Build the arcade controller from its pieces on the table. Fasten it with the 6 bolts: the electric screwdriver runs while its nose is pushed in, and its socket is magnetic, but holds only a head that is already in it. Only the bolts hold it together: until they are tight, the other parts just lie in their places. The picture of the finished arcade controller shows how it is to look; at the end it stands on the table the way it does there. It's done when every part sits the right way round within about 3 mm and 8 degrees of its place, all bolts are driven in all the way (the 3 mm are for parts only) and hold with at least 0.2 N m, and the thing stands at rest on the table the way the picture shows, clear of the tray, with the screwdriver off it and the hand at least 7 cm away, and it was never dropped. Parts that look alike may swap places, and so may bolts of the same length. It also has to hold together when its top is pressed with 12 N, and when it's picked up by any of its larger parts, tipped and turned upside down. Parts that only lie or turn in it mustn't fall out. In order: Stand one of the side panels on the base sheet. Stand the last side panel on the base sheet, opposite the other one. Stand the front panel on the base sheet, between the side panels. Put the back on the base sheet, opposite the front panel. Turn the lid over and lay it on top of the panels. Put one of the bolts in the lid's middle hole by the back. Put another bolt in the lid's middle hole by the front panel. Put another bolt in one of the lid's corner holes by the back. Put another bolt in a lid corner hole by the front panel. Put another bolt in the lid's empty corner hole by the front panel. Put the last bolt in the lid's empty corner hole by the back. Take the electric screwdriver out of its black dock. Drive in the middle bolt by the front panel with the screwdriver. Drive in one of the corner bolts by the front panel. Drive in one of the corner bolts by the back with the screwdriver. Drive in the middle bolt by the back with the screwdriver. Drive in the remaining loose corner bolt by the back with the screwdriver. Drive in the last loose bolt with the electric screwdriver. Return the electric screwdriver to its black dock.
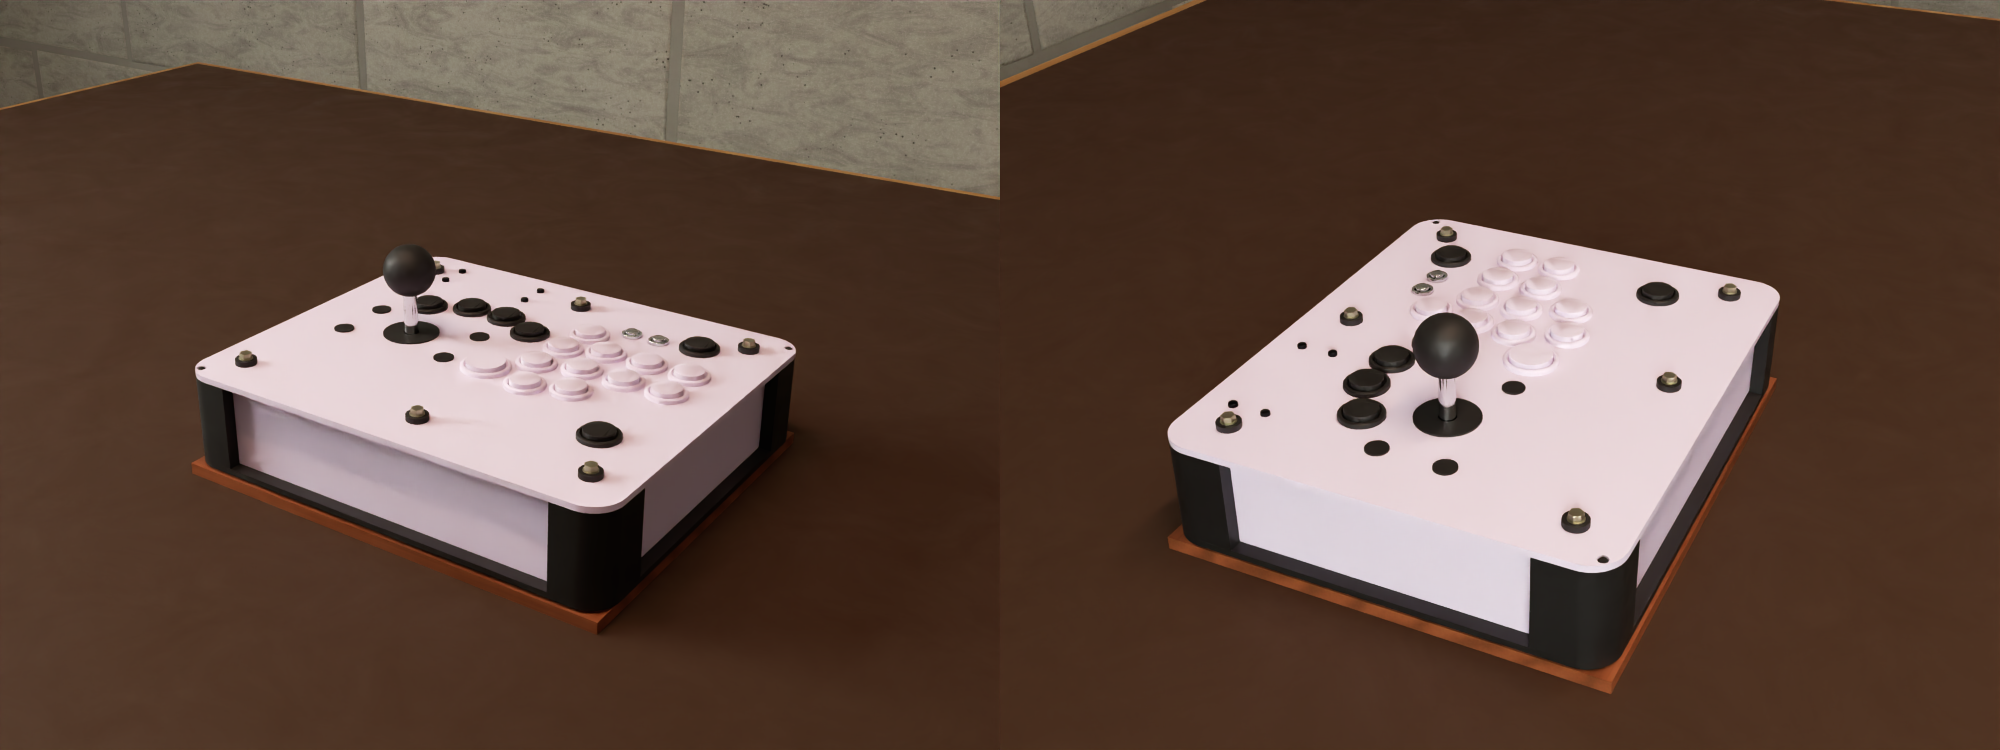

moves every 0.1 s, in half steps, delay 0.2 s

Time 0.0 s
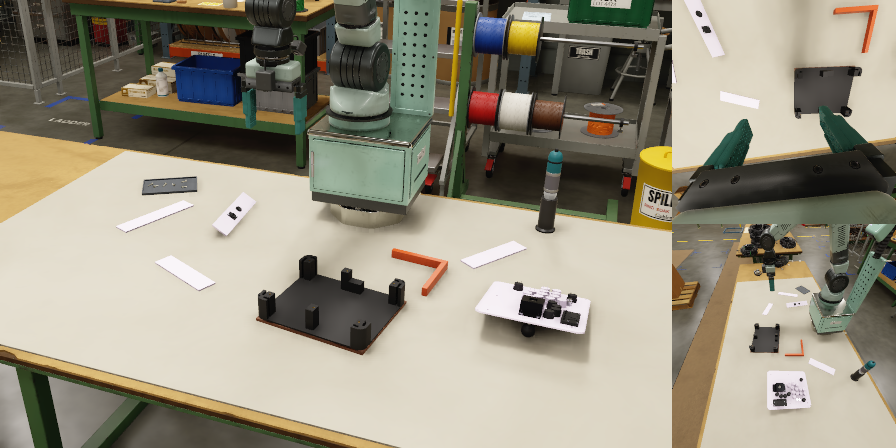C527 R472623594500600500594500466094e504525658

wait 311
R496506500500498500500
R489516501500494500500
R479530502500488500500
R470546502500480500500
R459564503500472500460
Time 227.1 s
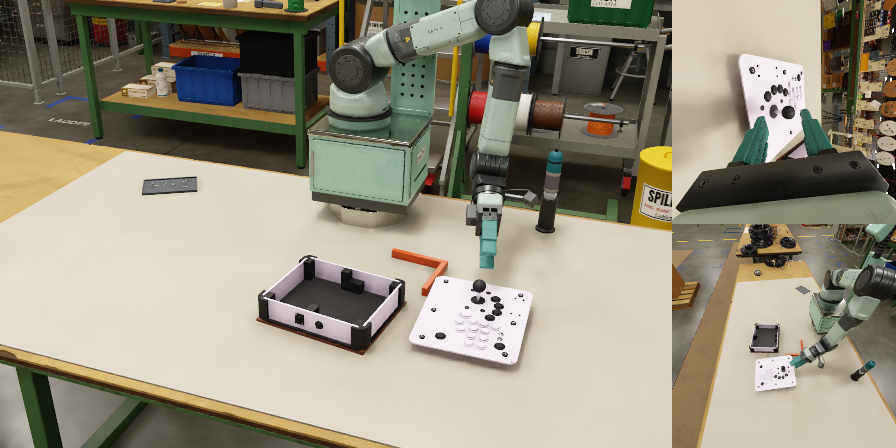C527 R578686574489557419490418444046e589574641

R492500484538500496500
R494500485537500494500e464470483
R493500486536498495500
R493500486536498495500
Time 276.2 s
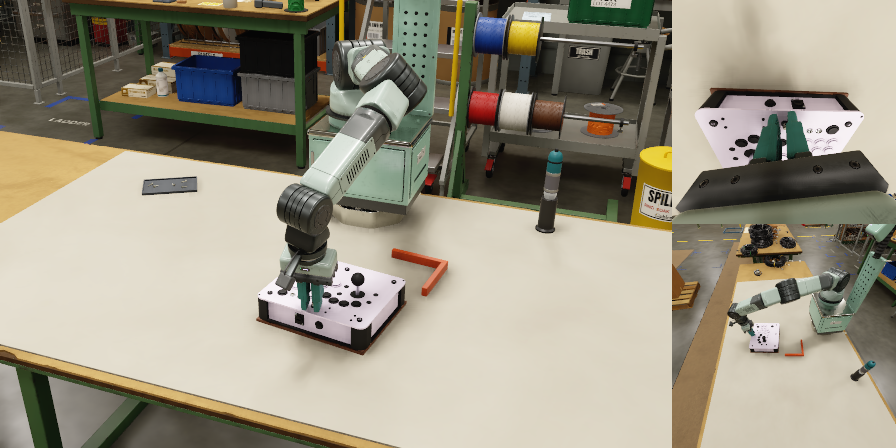C527 R490692543503597523403498524013e529601591

R500490500
R496484502
R489478510500496500500
R481472523499490498500
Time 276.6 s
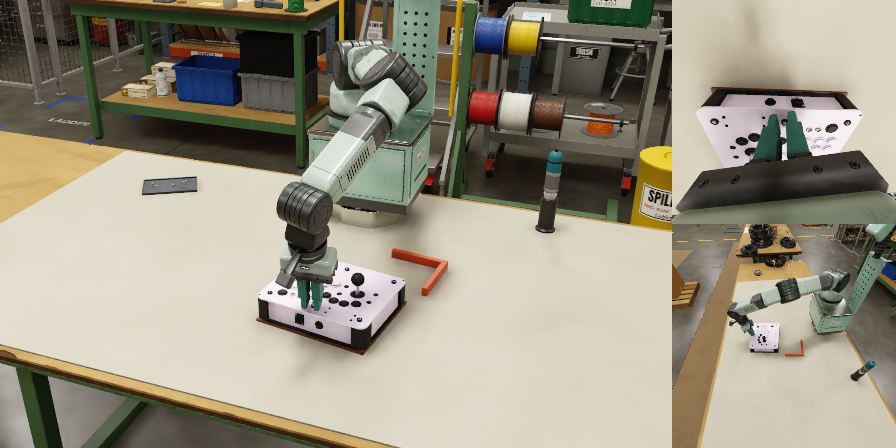C527 R490691543503597523403498524013e529600591

R469470536499484498500
R458472549498480496500
R444478562498474496500
R434484572498470496500
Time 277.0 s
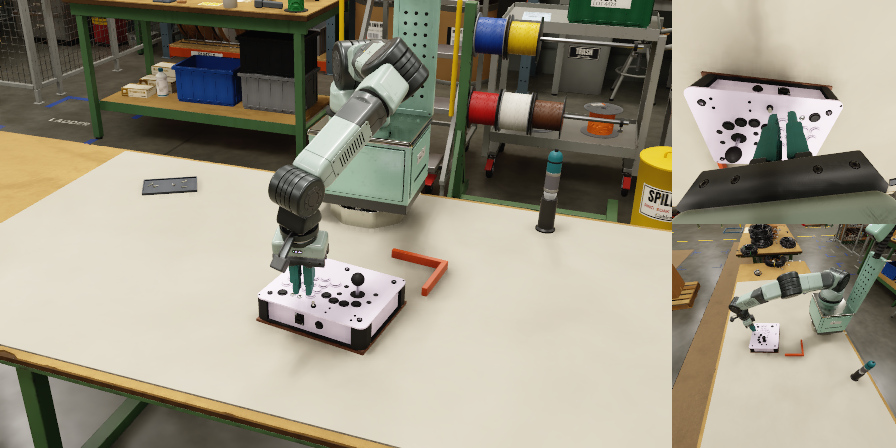C527 R485686549502597522401499515013e529593593

R433488580498470496500
R434488581497470495500
R436490580497470495500
R439492579498470496500e466462513
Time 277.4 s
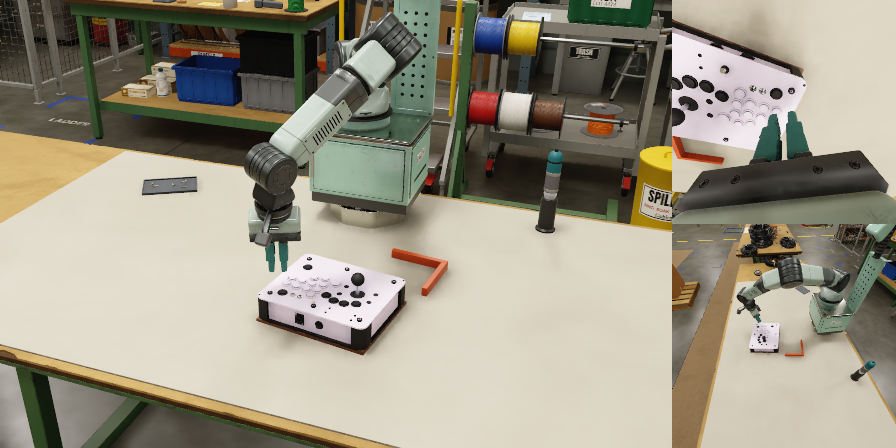C527 R471682564501598521400502494013e526583595

R439494583496470497500
R441494587495470496500
R443494586497470495500
R443496586498470496500
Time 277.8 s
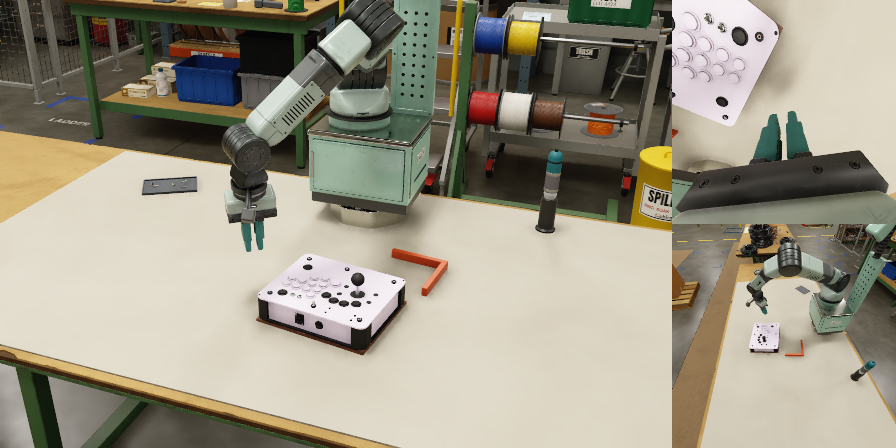C527 R458681582500598517404505472013e517573599

R446500587498470496500
R443502590498470496500
R447504588497470495500
R447506590495470496500
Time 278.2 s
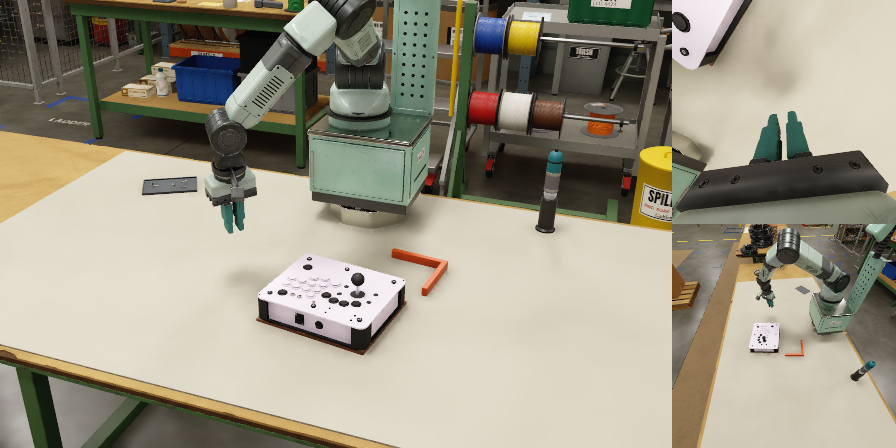C527 R446680601499599515413507451013e504565604

R449506589496472497500
R449508589498472496500
R454506589497470495500
R456504594497470495500
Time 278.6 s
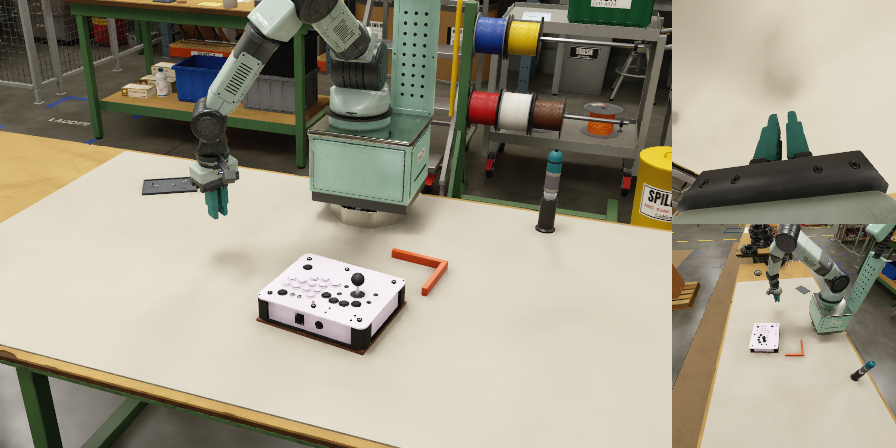C527 R435682620499599513426508433013e487559613

R457506596496470497500
R457510596496470497500e427494564
R457512596497470495500
R463514593497470495500
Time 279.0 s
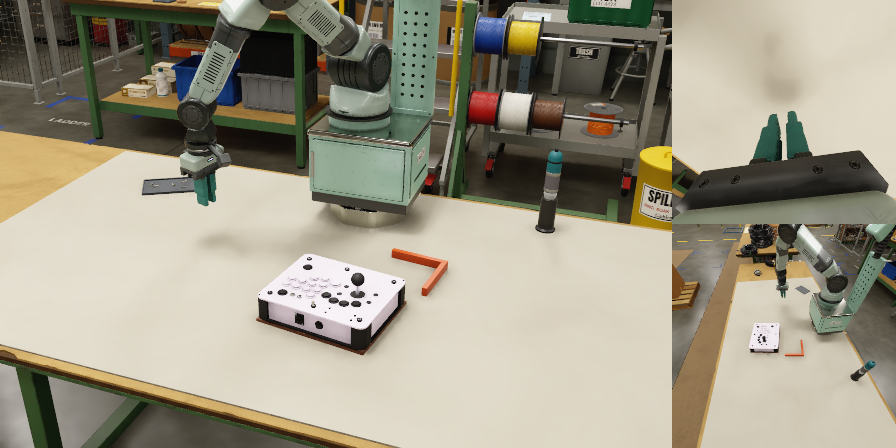C527 R425683640500600510443508418013e471556626

R462512592498470496500
R463512593496470497500
R463514593495470496500
R465516597497470495500
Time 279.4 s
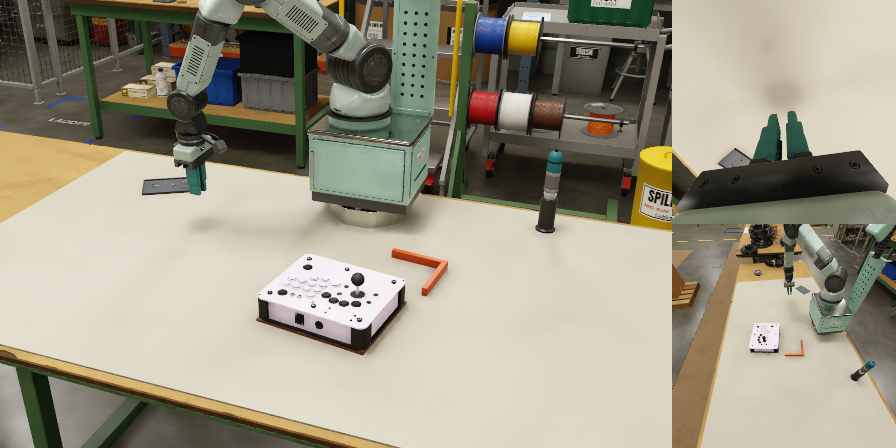C527 R417686660501600508463508408013e456556641

R469518597497470495500
R474520601495470496500
R474520599496470497500
R472520598498470496500
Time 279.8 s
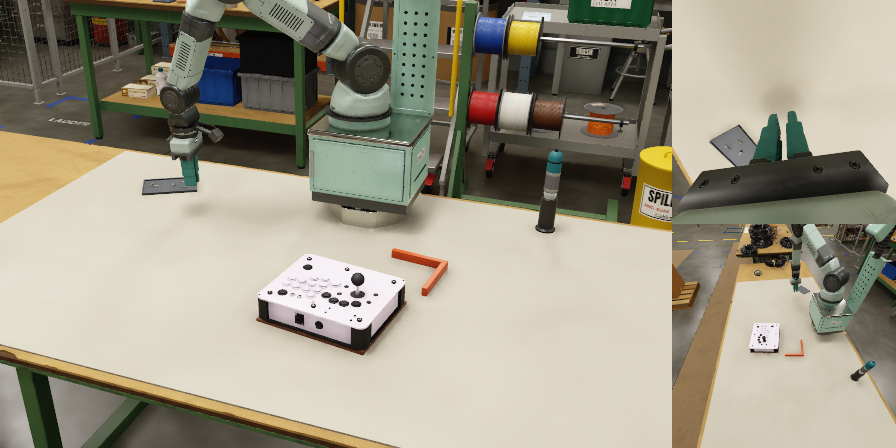C527 R410689681503600505484506401013e445559659

R473524595497470495500
R473524595495470496500
R474528599496470497500
R478530592498472496500
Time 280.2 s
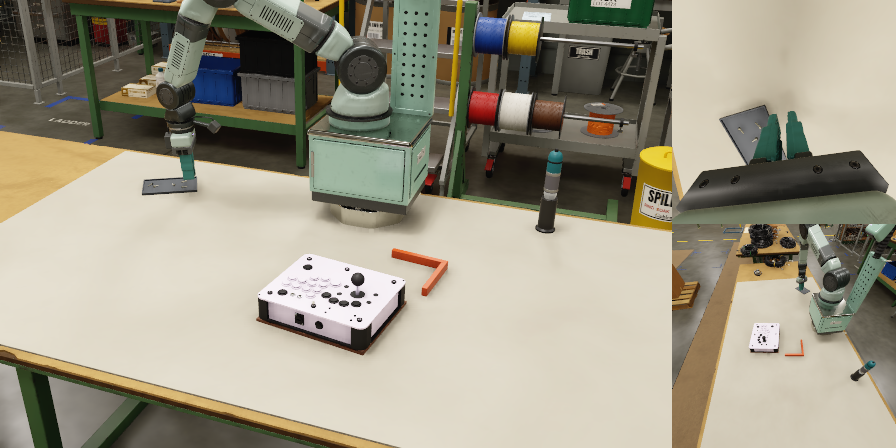C527 R404694702506600504507503400013e438564677

R482532579498476496500
R487534558497482499500
R493532539499488498500
R497528520500494500500
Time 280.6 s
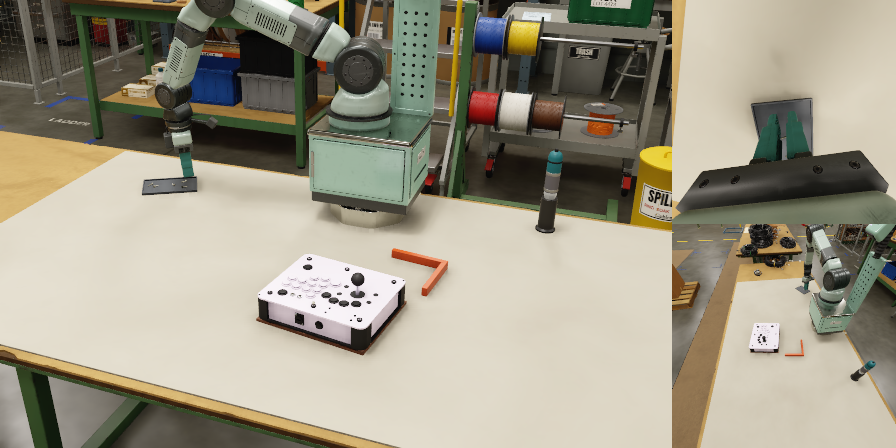C527 R400701720508600503527501404013e434573693

R499520507500496500500
R501516502
R500510500
hold
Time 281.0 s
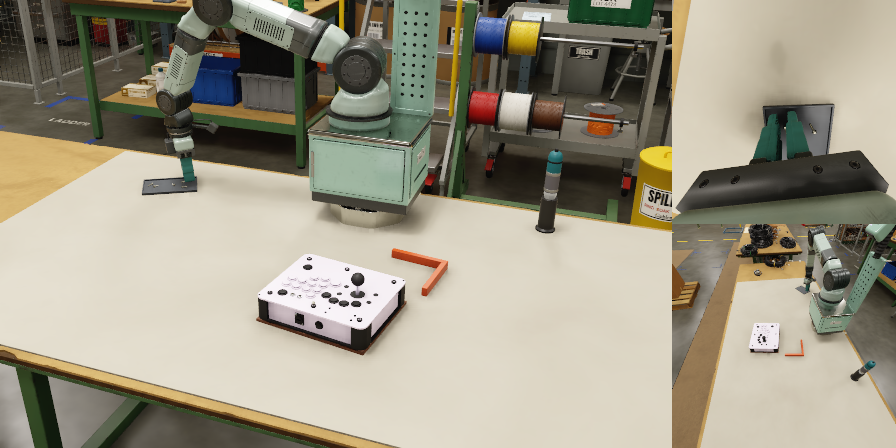C527 R399706724508600502531500405013e432579698

R498502501
R500502500
R500502500
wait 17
R500502500500500500487
hold
hold
hold
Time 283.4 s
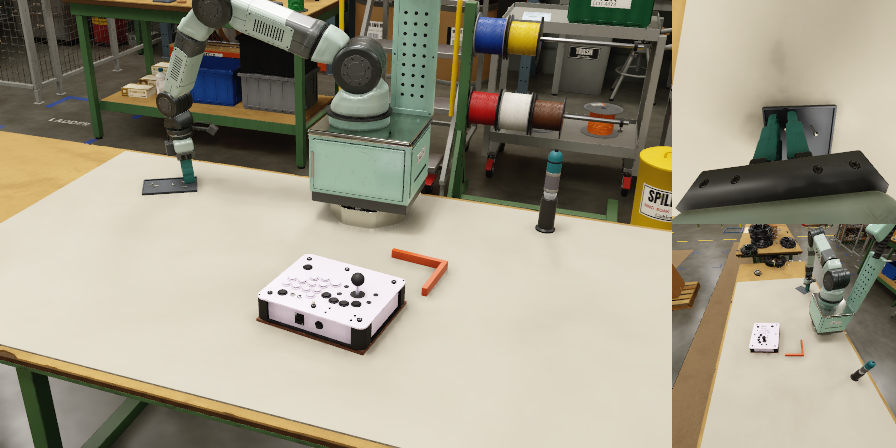C527 R399707724508600502531500405013e432580699

hold
R501498497
R500490496
R499480485499504498500
R501472470497506495500
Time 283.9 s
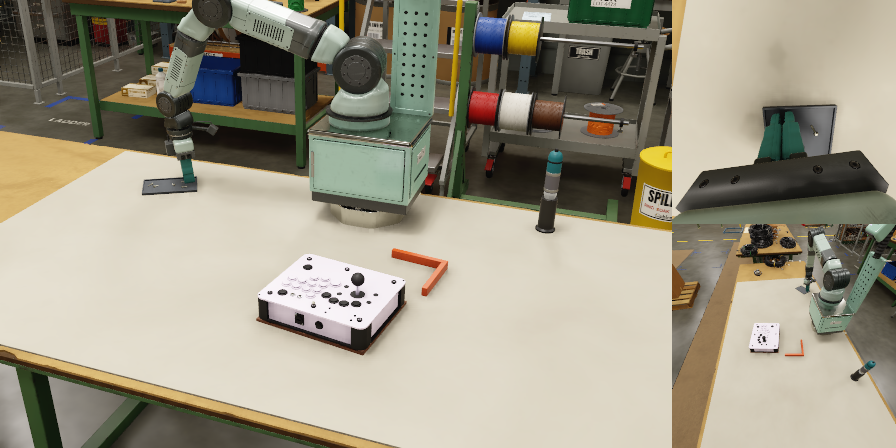C527 R399707724508600502531500405006e432580698

R500468448497508490500
R500468430495512487500
R504470412494514483500
R510472402492516480500
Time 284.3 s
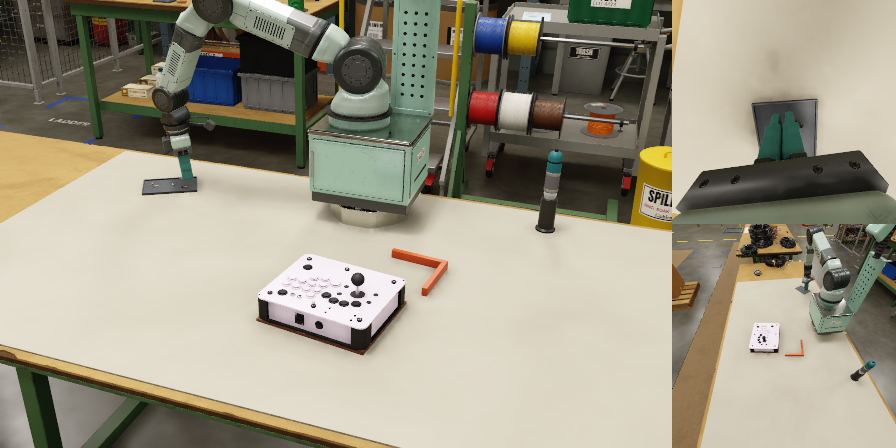C527 R399702718512599501527497404006e432577694

R513472399492516480500
R516472395492518480500
R519476393492518480500
R522480394493516481500
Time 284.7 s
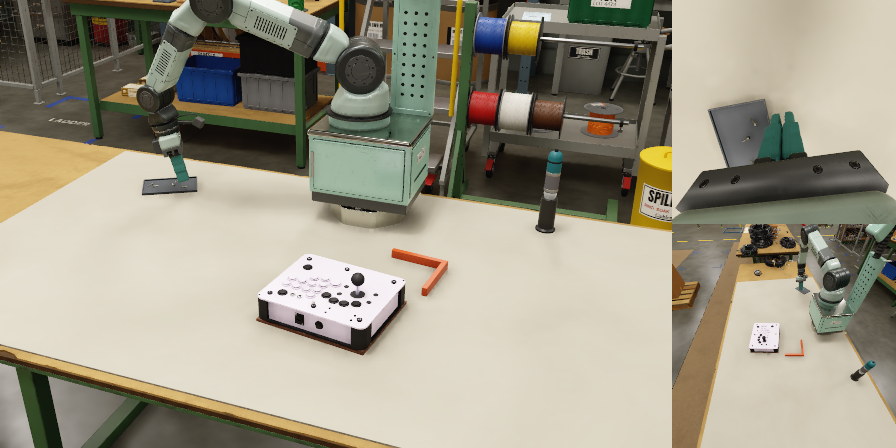C527 R401696698524597494516490402006e432574682

R526482394493516481500
R531482394490518480500
R536480396490518480500
R541478400492518480500
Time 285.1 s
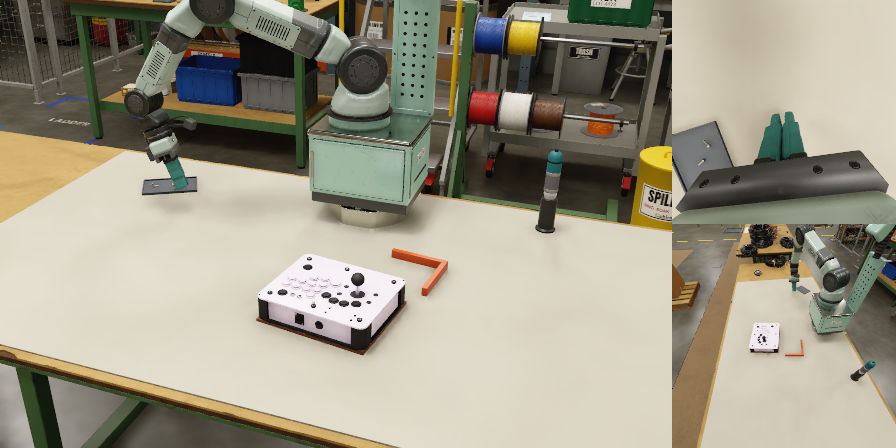C527 R405691675536592485501483401006e433573673

R546478402492518480500
R549478403492518480500
R553480405492518480500e510492468
R557484405492518480500
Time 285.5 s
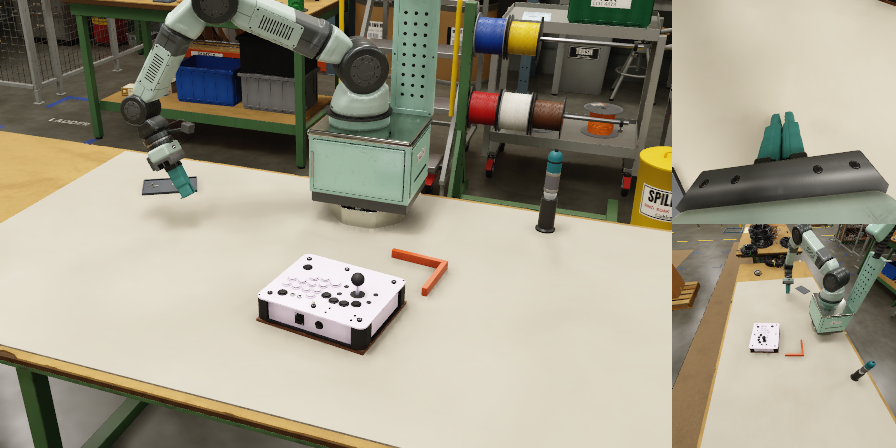C527 R414686653547584474485478404006e435571666

R561488405492518480500
R562490412492518480500
R564490415490518480500
R570488417489518479500
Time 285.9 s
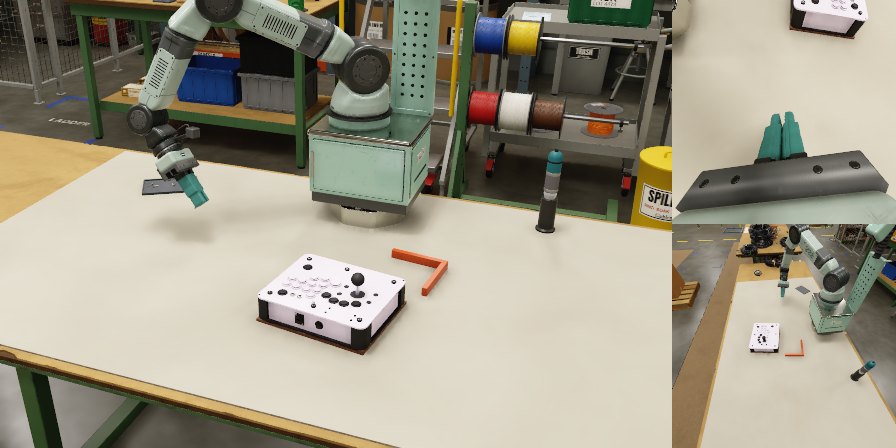C527 R426683633555575463469476408006e438570659

R574488421492518480500
R580488420492520480500
R583492426491520478500
R583494435491518478500
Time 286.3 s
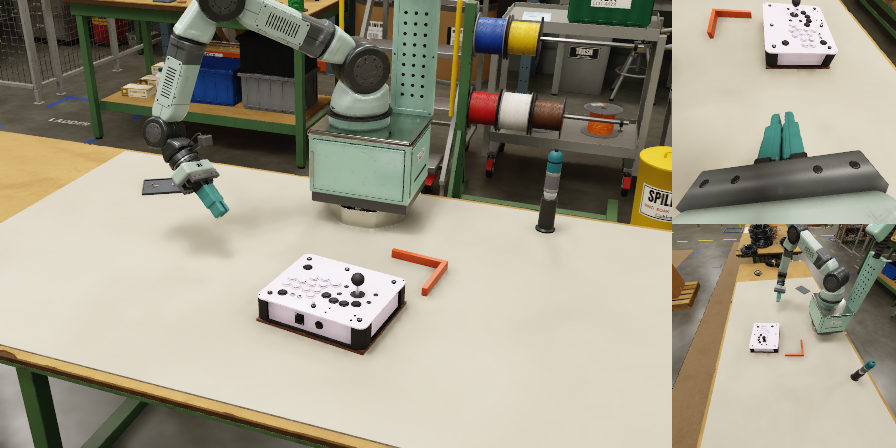C527 R441680615559563450454477415006e439569656

R586496440491518478500
R588498443492520480500
R591498449492520480500
R598498450491520478500
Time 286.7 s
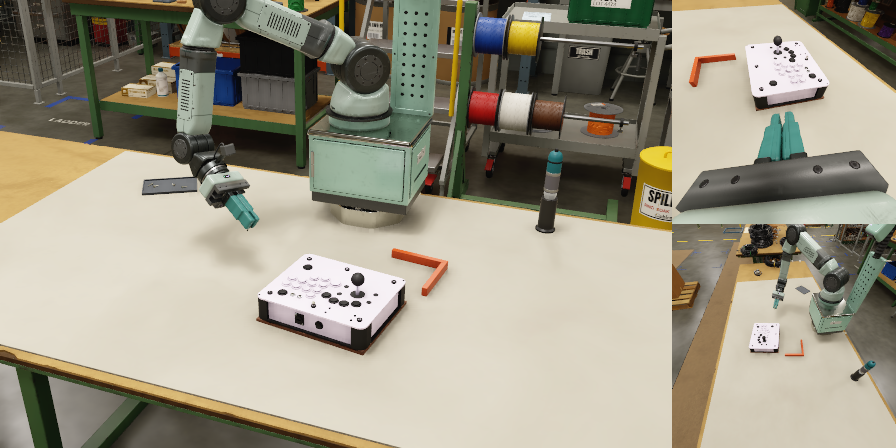C527 R459679600561550438438480424006e439571653

R593500454491520478500
R591502458491520478500
R588504461491520478500
R590506465491520478500
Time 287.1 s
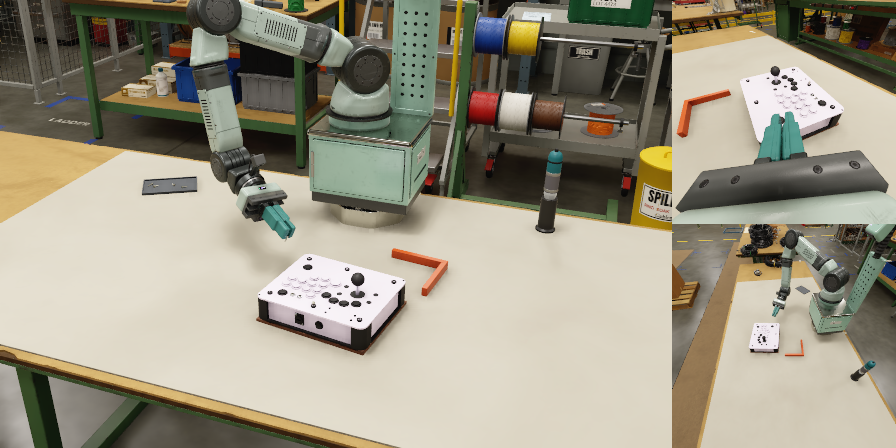C527 R480679589558536427425487435006e435579652

R587512469491520478500
R573518476493518481500
R555524485493512486500
R540524491495508491500
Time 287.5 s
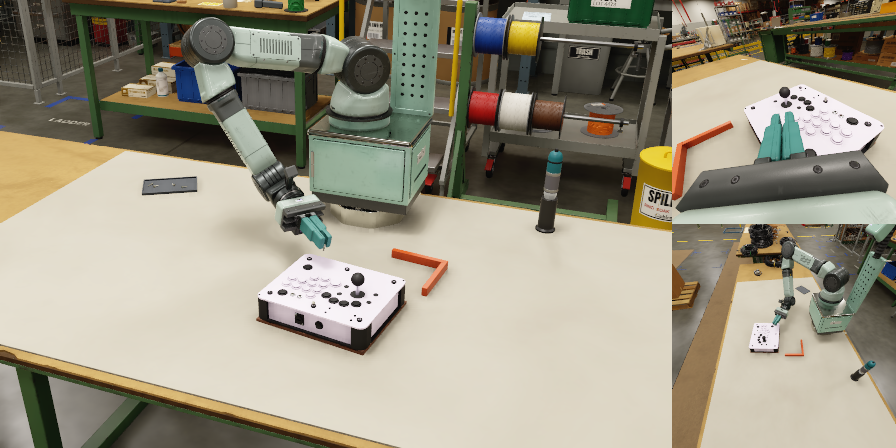C527 R498680581551522417415496447006e432597648

R522522495497504495500
R511520499
R503514501
hold
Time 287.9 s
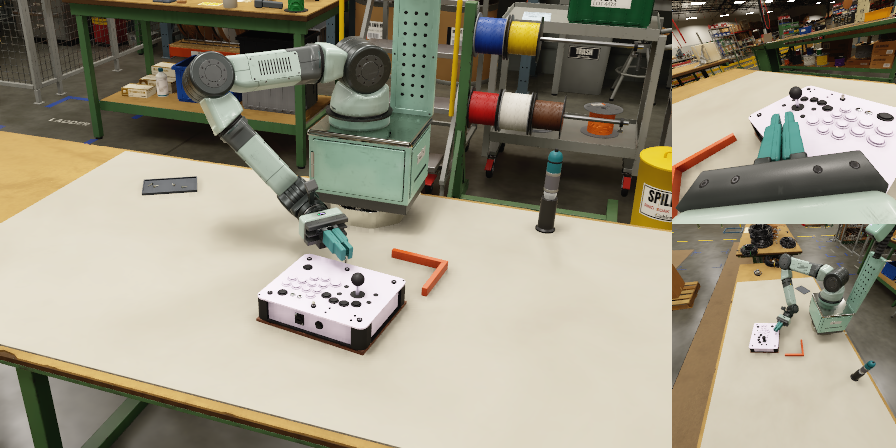C527 R508685579546515413412501453006e432612643

R500502500
hold
hold
hold
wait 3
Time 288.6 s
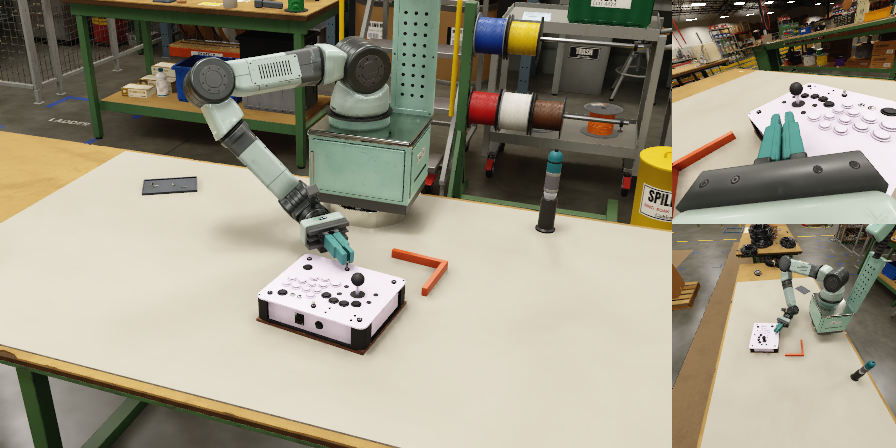C527 R508687579547514413412501453006e432614643

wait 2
R500502500
R500506500
R501506497
R501504497
R502502499
hold
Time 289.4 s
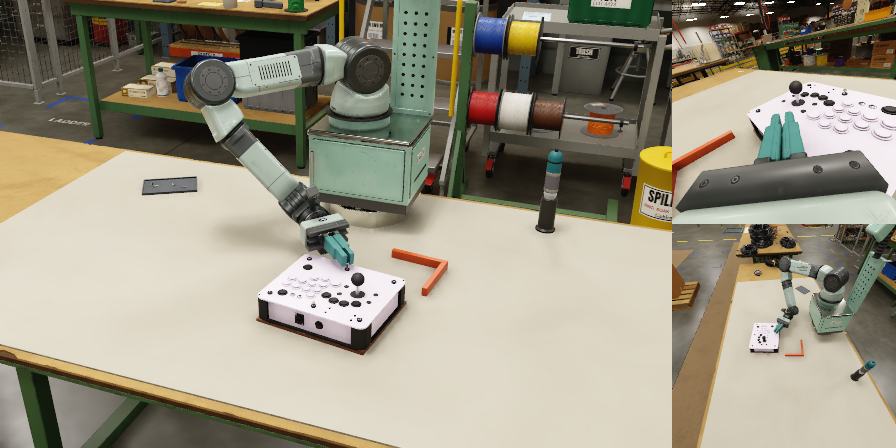C527 R508688578547514413412501453006e432615643

R501502502
hold
R500500500
hold
R499500498
